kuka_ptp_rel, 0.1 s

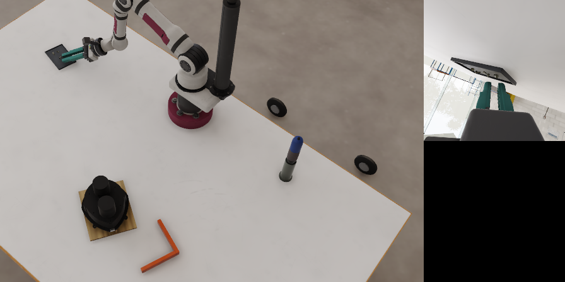R joints 89 61 110 123 66 -29, 142 -522 30, 55 -71 -45, 67 69 -28, 11. Camera 989 764 1655, -47 -31 -83, -63 78 6

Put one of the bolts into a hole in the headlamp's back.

PTP_REL {A1 -2.42, A2 -0.47, A3 1.37, A4 7.32, A5 -0.19, A6 3.21}
